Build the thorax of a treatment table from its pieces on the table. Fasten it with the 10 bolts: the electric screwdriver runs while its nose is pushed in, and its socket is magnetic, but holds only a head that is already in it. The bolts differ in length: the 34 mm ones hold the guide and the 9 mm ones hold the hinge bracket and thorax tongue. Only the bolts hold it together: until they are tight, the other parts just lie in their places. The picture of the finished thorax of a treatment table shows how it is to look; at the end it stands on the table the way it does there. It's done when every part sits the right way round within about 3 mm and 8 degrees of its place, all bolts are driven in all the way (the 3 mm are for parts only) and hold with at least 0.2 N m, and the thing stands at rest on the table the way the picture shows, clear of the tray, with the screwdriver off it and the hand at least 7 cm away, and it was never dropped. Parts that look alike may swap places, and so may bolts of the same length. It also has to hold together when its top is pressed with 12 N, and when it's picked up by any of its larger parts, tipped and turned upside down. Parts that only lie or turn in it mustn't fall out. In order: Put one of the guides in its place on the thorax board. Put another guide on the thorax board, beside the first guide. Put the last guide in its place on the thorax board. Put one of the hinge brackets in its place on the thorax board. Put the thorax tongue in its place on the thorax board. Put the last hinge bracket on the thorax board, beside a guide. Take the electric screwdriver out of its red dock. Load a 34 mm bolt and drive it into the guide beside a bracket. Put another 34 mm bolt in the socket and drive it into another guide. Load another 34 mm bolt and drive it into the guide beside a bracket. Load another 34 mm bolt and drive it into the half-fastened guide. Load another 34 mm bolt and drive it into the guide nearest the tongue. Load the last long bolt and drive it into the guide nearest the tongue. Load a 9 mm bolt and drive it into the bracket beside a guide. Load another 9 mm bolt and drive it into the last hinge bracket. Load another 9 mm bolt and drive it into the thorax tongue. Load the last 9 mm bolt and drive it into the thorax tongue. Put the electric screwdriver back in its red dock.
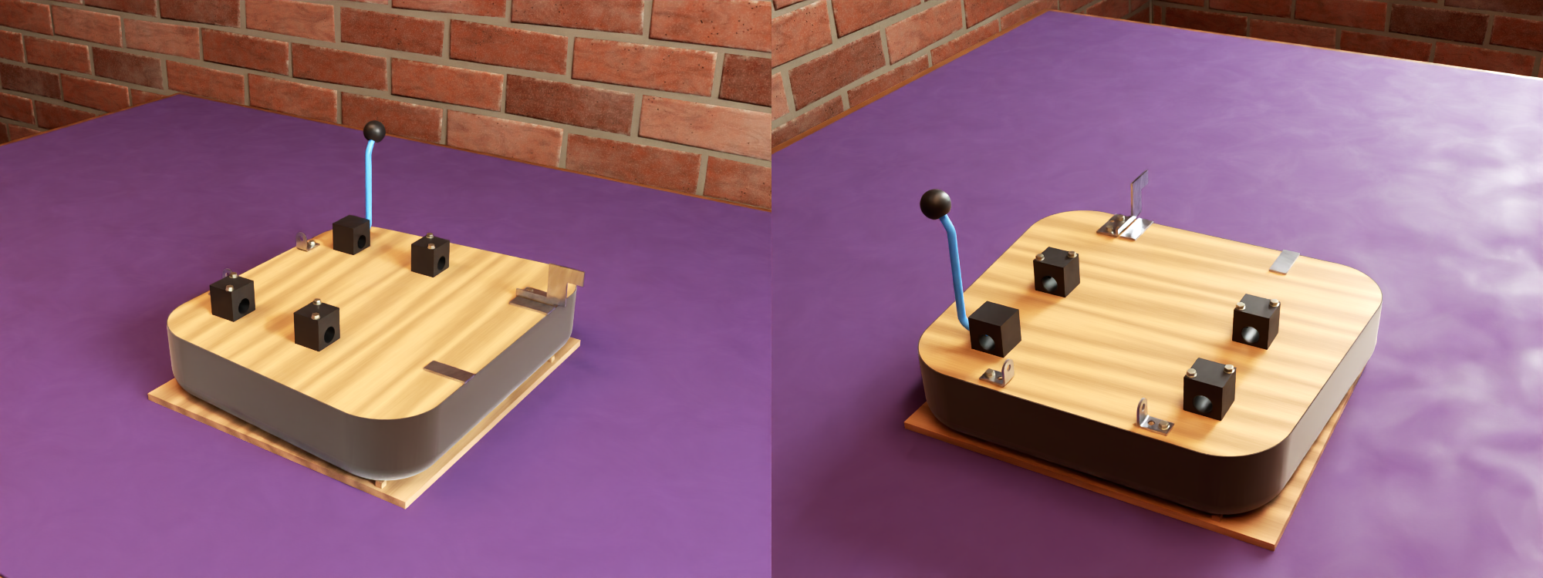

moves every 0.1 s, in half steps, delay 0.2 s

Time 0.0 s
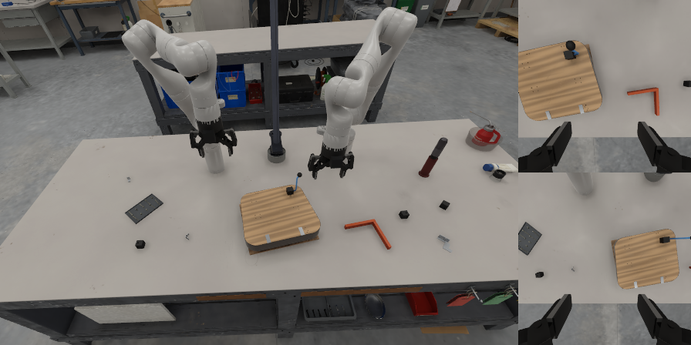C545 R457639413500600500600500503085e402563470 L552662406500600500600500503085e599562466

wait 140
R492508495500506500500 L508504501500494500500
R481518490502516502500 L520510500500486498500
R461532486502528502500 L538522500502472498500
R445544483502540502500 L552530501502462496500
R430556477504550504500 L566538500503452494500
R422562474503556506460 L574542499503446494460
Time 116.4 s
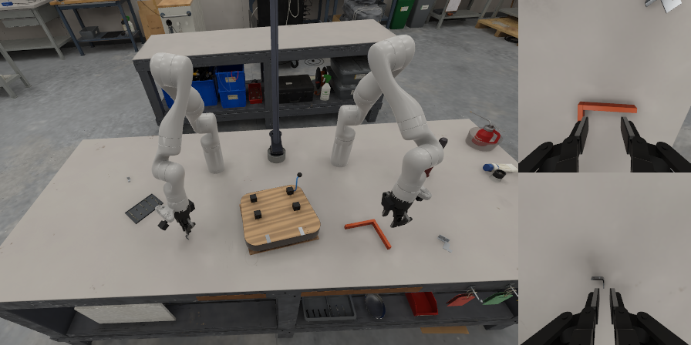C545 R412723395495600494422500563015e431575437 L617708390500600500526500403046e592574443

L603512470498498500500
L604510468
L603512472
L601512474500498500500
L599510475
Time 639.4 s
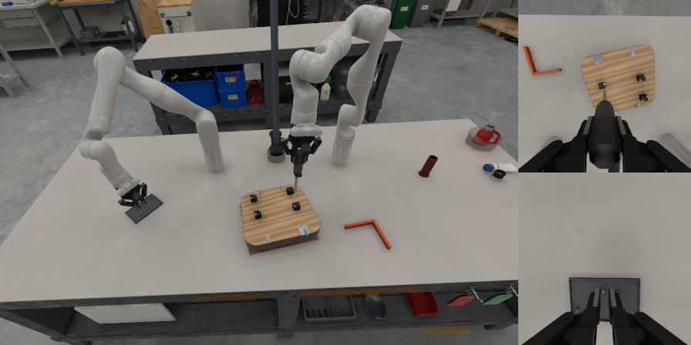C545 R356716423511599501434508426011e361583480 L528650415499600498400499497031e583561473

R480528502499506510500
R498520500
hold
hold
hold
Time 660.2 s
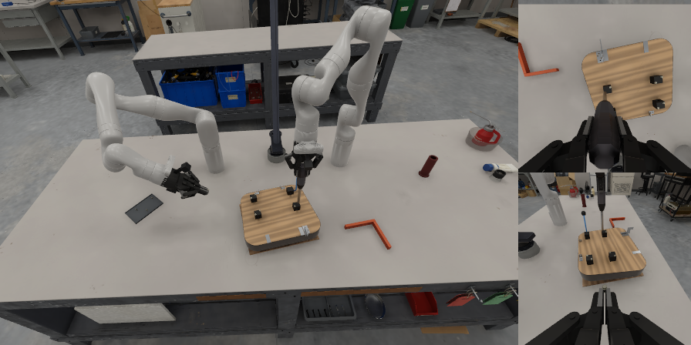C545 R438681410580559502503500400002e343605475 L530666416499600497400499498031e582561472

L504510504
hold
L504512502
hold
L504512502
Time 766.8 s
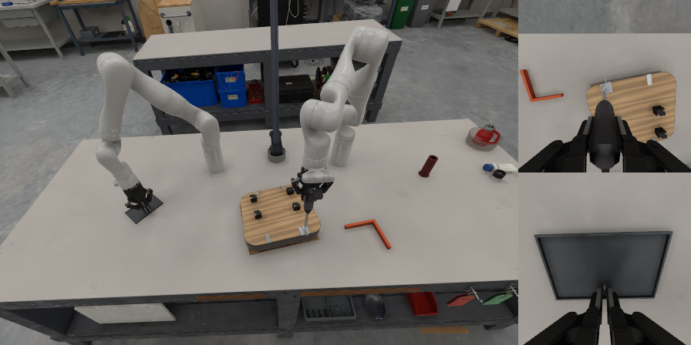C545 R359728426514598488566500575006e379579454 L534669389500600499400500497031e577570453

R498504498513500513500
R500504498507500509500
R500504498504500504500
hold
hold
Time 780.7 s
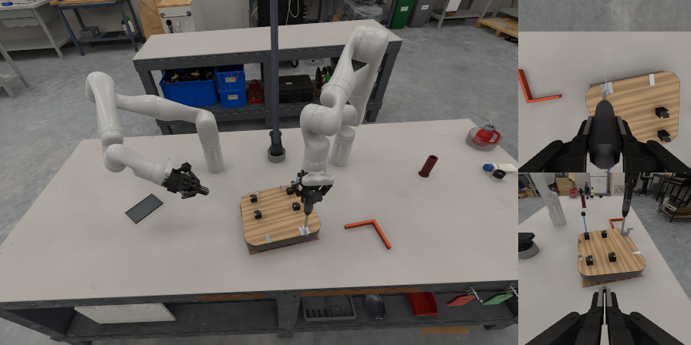C545 R438681410581559502503500400002e344605475 L534673389500600498400500497031e577569453

hold
hold
hold
hold
hold
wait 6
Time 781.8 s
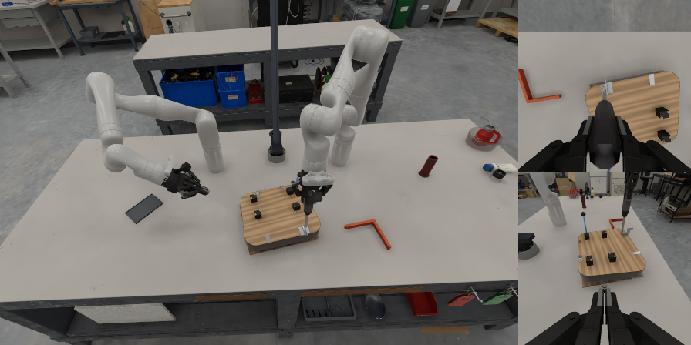C545 R438681410581559502503500400002e344605475 L534673389500600498400500497031e577569453

hold
hold
L502510500
L502500500
L502486500
L502462502
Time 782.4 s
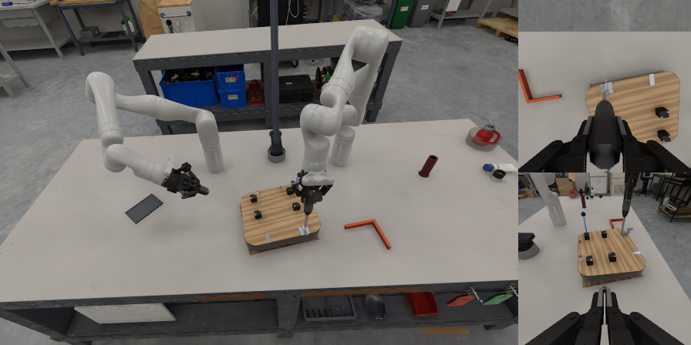C545 R438681410581559502503500400002e344605475 L534672389500600498400500497031e577569453

L500434504
L483416506500500504500
L464426515501500508500
L438444522501500514500
L415462532500500520500
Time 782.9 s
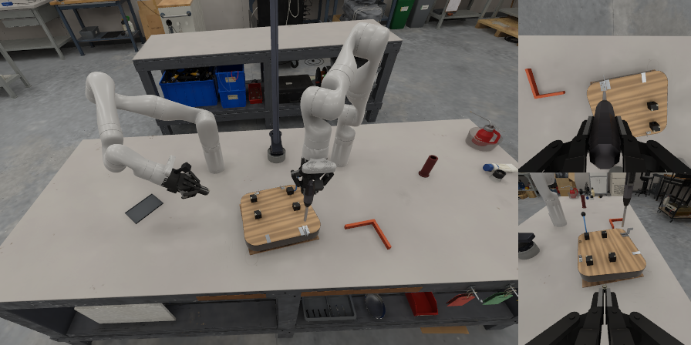C545 R438681410581559502503500400002e344605475 L533661390499600498400499497031e577568456

L404472533498500522500e503496510
L407466531498500522500
L407464529500500524500
L404468533500502524500
L404470533498500524500
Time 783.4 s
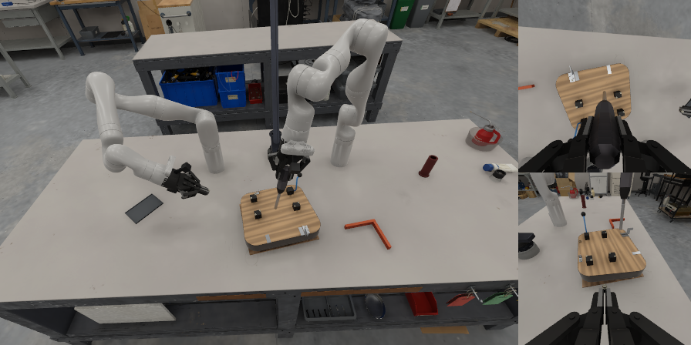C545 R438681410581559502503500400002e344605475 L510649398481598497402481497031e577566459

L406466535498500524500
L408464535500500524500
L408466537500500524500
L410468535500500522500
L418472532498500520500
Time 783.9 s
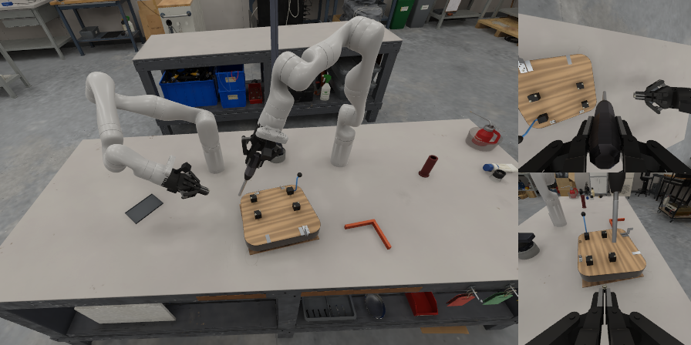C545 R438681410581559502503500400002e344605475 L485641407461592497408461497031e575566462

L434490522498500516500
L450508513499500510500
L472518503
L486516499
L494508497
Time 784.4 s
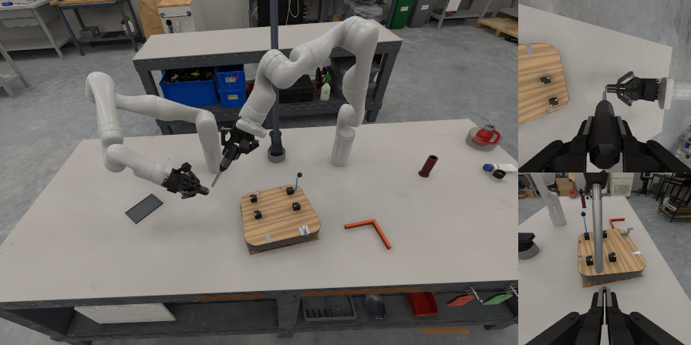C545 R438681410581559502503500400002e344605475 L467639413449586496414449498031e572566463

hold
hold
L502498500500500502500
hold
L500498498
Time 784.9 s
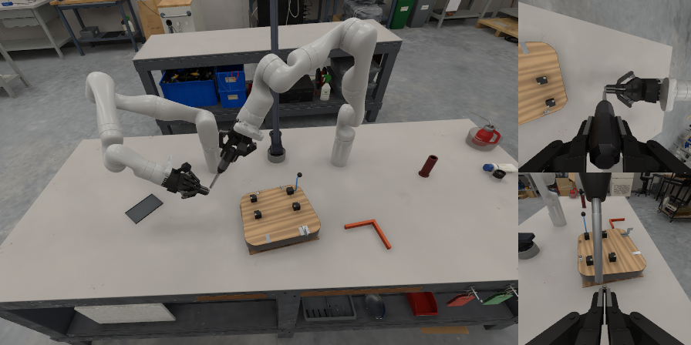C545 R438681410581559502503500400002e343605475 L466641413449586496414449498031e571567462

hold
hold
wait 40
R502500502
R503498506
R503498508
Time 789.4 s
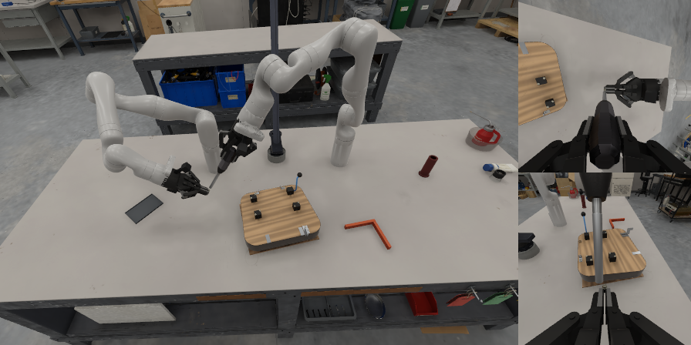C545 R438681410581559502503500400002e344605475 L466641413449586496414448498031e571567462

R501498508
R501498506
hold
R500500500
hold
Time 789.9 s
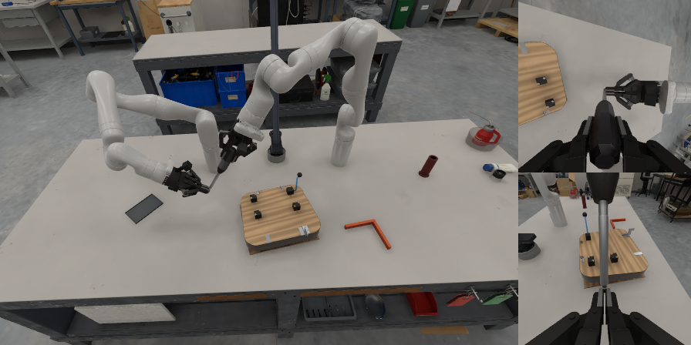C545 R439681412581559502503500400002e344604476 L466641413449586496414448498031e571567462

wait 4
R502494500
R504490500
R506488501
R508488501
R510486501
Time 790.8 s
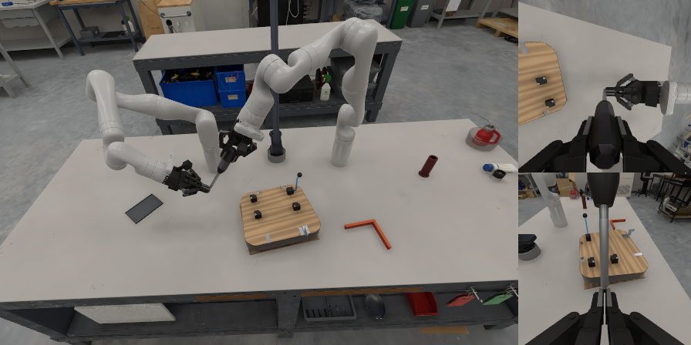C545 R439680412581559502503500400002e344603477 L466641413448586496414448498031e571567462

R510486501
R506494501
R502500502
R500504502
R500506502
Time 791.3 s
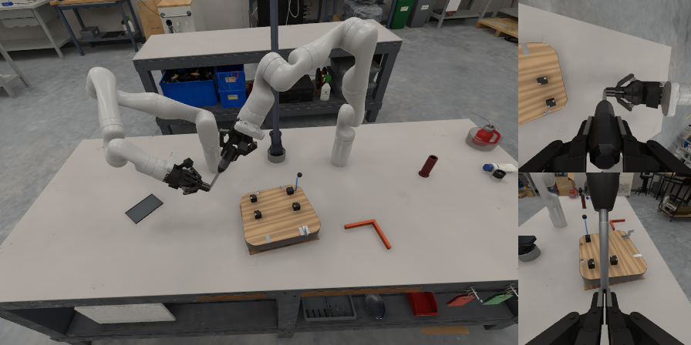C545 R440678412580560502502500400002e345601477 L466640413449586496414449498031e571566462

R500504500
hold
hold
hold
hold
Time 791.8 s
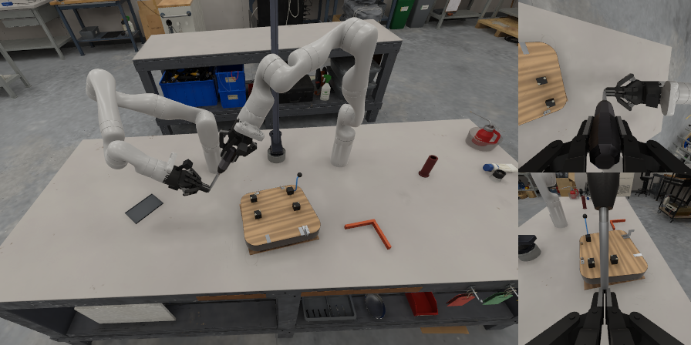C545 R440679412581559502503500400002e344603477 L466640413449586496414449498031e571567462

R500498500500500500500
hold
hold
L500500500
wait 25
R502500500500500500514
R502500500500500500506
hold
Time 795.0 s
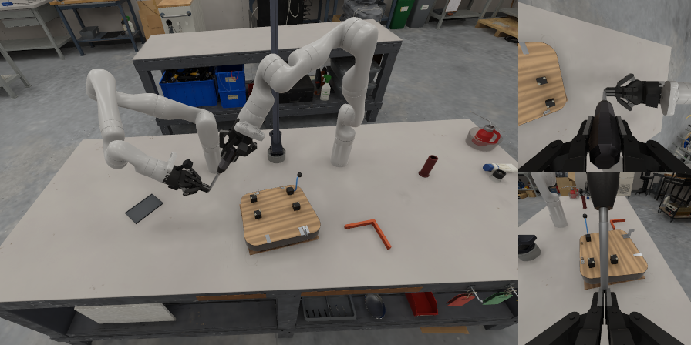C545 R440679412581559502503500400002e345603477 L466640413449586496414448498031e571566462

hold
hold
hold
R492500499
R480496500
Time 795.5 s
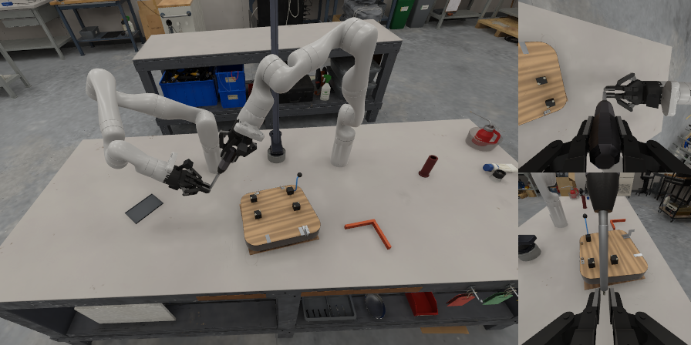C545 R440679412581559502503500400012e345602477 L466641413449586496414449498031e571567462

R464488498504504502540
R450480495511508509540
R452474493520516518540 L508498497500500498500
R465472491530526525540 L521500490500500496500
R479472490533532531527 L540504480501500492500
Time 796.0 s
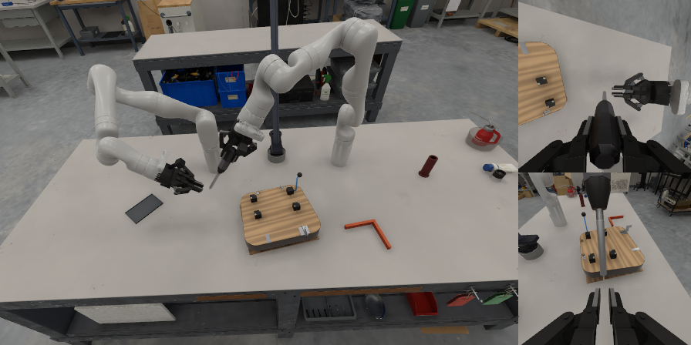C545 R432676411578562502498505400018e346600480 L466641413449586496414449498031e571567462

R483472490533536533500 L563508468501500488500
R483470488531538533500 L582512460502500482500
R479470488529540533500 L595516453500500480500
R479472488527540533500 L601520456500500478500
R481474488525542533500 L605522458500500478500
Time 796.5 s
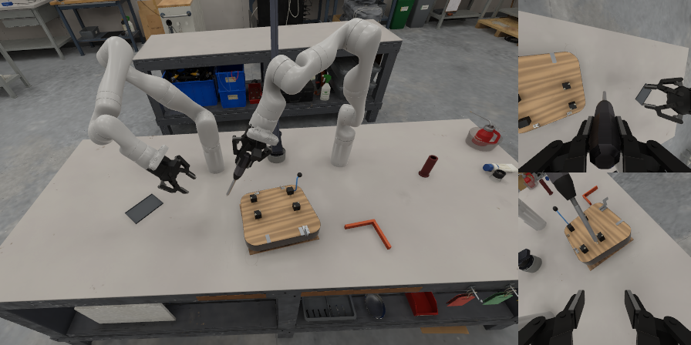C545 R425668408558581501463528412056e368577481 L481643406459591497409459498031e573567460

R481474488521544532500e607452494 L604522462502500476500
R481472486519546532500e619454496 L604520462502500476500
R481468488515546532500e613464495 L600518464500500478500
R481468488513544531500e595474499 L596516463500500478500
R483470488509542531500e576482499 L590516467500500478500
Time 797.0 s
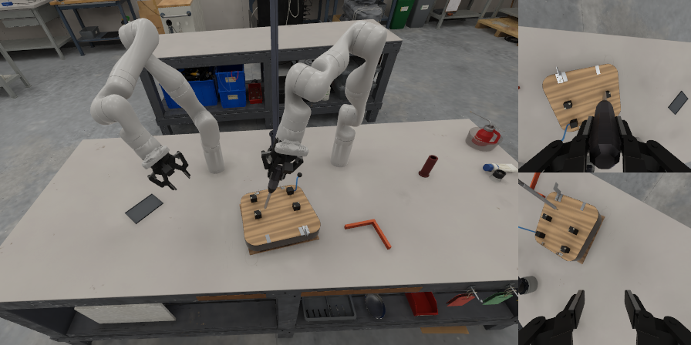C545 R420662406536593501427529438056e396563480 L506648396476597498403476497031e576567457

R485474488507540529500e558488500 L588518466500500480500
R485476488503538526500 L582522468502500482500
R485482490504532522500e528496497 L565532474501500486500
R489486491502526518500 L542540482499500490500
R493490493501518514500 L523544490499500494500
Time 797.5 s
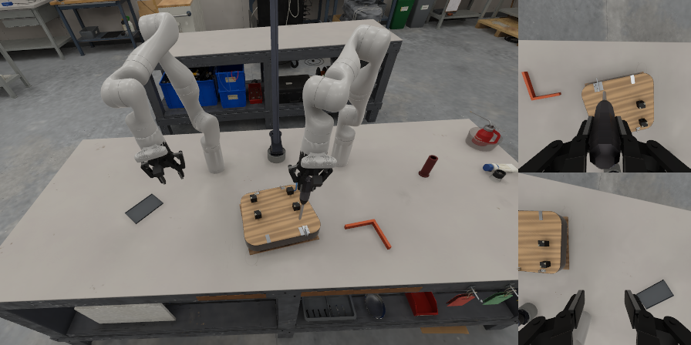C545 R415654403509600500403508476056e414559480 L531654386496600498400496497031e578569454

R495494493499512508500 L507542495500500496500
R498498496500506504500 L500534498
L498522500
L500508500
hold
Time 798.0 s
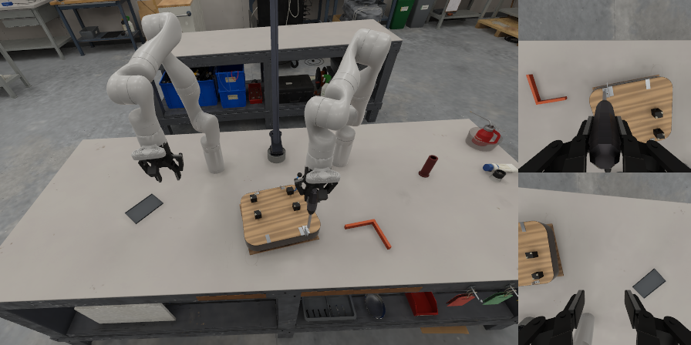C545 R414652401500600500401500489056e417558479 L536665384500600499400500497031e578571450

hold
hold
hold
hold
hold
hold
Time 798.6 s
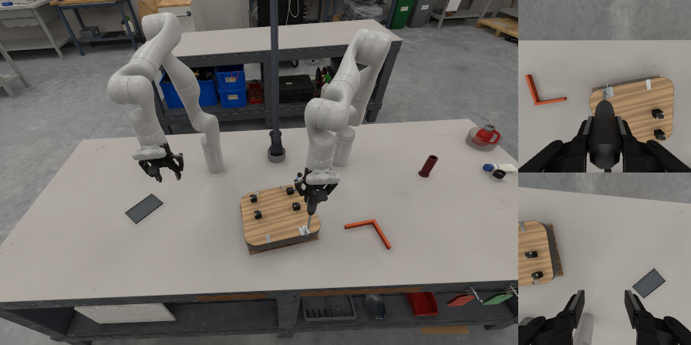C545 R414652401500600500401500489056e417558479 L536666384500600498400500497031e578571450

hold
hold
hold
hold
hold
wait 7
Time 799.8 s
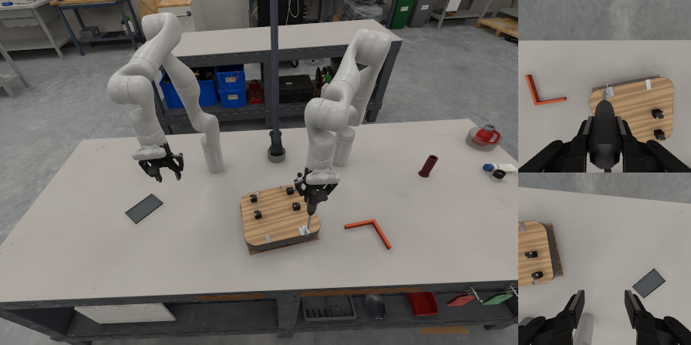C545 R414652401500600500401500489056e417558479 L536666384500600498400500497031e578571450

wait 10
L500500500
L498506498
L496512496
L498514498
L498510500
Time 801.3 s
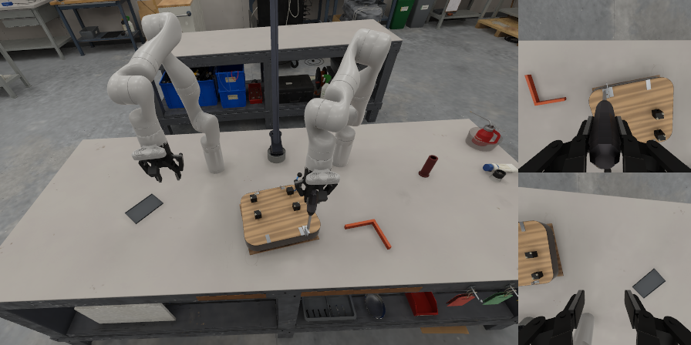C545 R414652401500600500401500489056e417558479 L536666384500600498400500497031e578571450

L500504500
hold
hold
hold
hold
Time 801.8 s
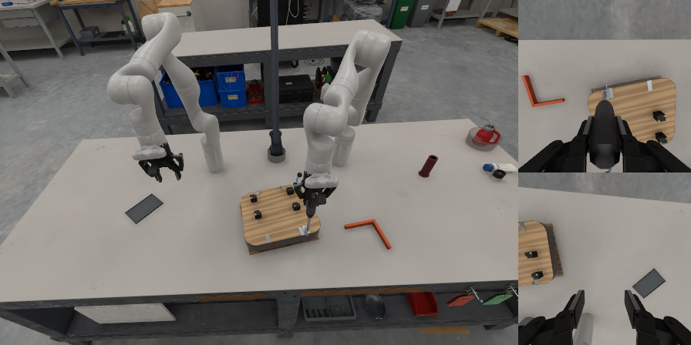C545 R414652401500600500401500489056e417558479 L535669383500600498400500497031e577571449

hold
hold
L500500500
L500506500
L500510500
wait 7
L502502502
L504500502
hold
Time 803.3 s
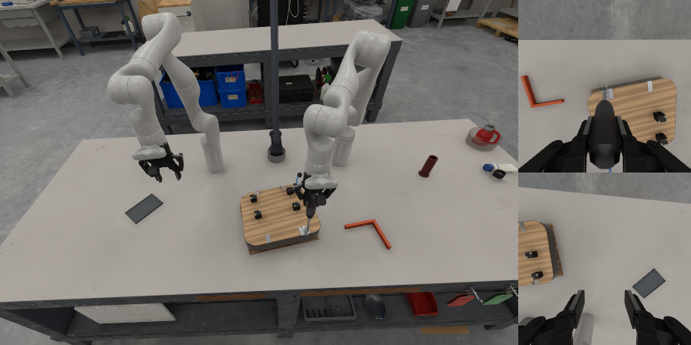C545 R414652401500600500401500489056e417558479 L535670383500600498400500497031e577571449

L500500500
hold
L496500498
L498500498
L502500496
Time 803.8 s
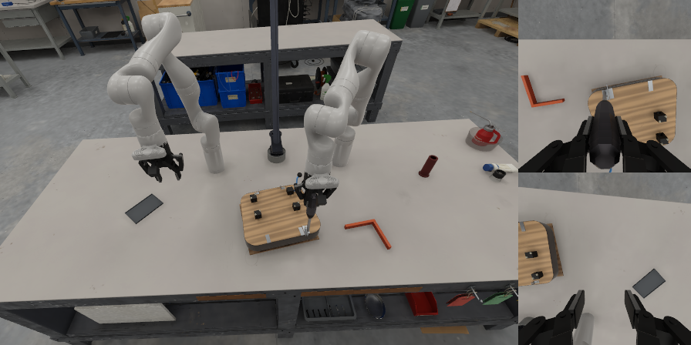C545 R414652401500600500401500489056e417558479 L535670384500600498400500497031e577571449

hold
L506500499
hold
L500500500
L498500502
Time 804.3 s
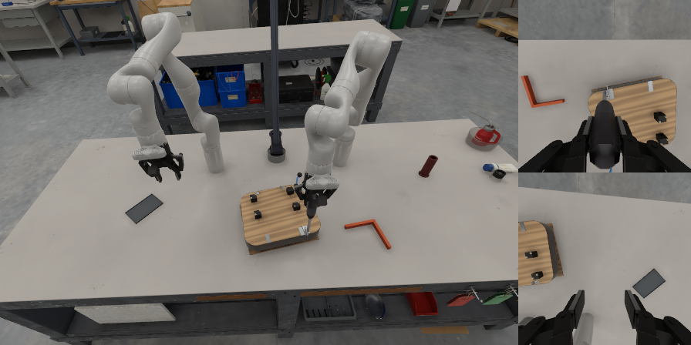C545 R414652401500600500401500489056e417558479 L536670383500600499400500497031e577572449

L498502502
L498504502
hold
hold
hold
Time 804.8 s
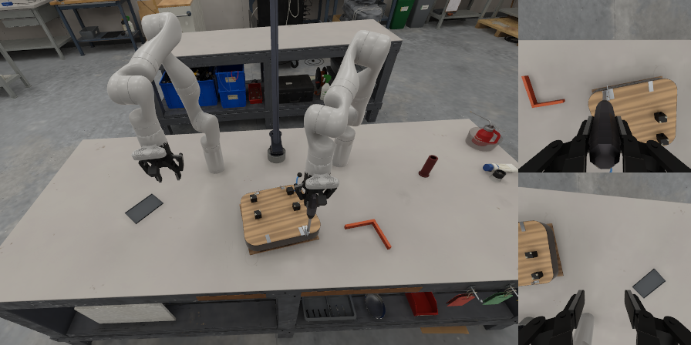C545 R414652401500600500401500489056e417558479 L536670383500600498400500497031e577571449

hold
hold
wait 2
L498504502
hold
L498500502
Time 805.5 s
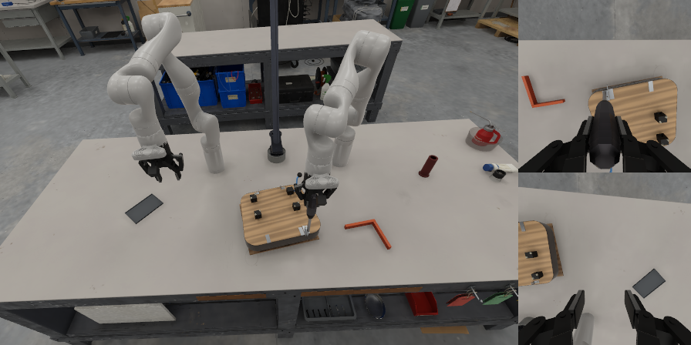C545 R414652401500600500401500489056e417558479 L536670383500600498400500497031e577571449

L498494502
L498488502
L500484498
hold
hold
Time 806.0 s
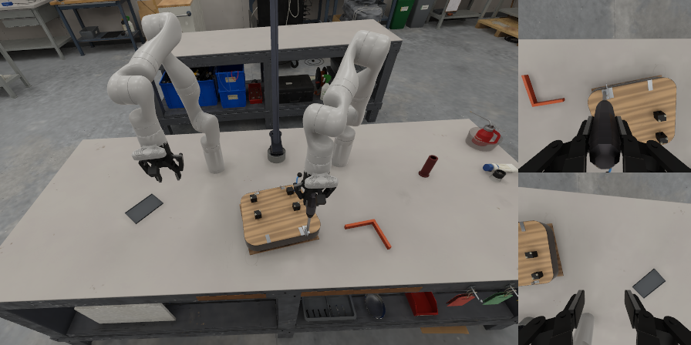C545 R414652401500600500401500489056e417558479 L535669384500600499400500497031e577571449

hold
hold
hold
hold
hold
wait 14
